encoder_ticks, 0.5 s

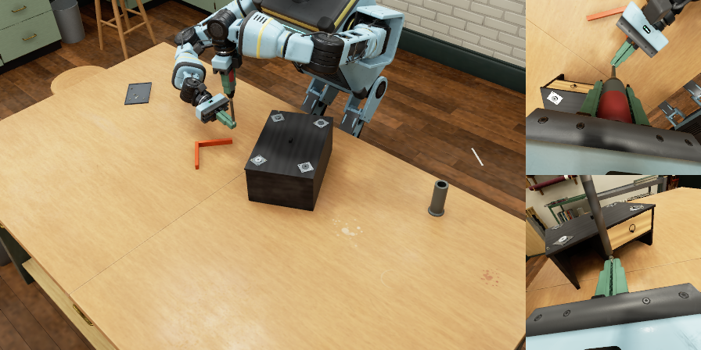R joints 91 34 -75 93 -47 36 -72, 524 25 124, 0 97 -24, 100 0 0, 2. L joints 138 15 -87 82 -74 99 4, 523 38 279, 0 1 -100, -91 -42 0, 36. Torso joints 359. Base. Camera 1449 1183 1210, -50 -55 -67, -70 71 -6
3080,2437,1196,3108,1518,2460,1225,2,3617,2214,1054,2975,1205,3179,2090,36,359,0,0,2048

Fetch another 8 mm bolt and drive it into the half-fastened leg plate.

3082,2438,1196,3110,1518,2459,1227,0,3625,2217,1034,2985,1215,3160,2186,1,358,0,0,2048
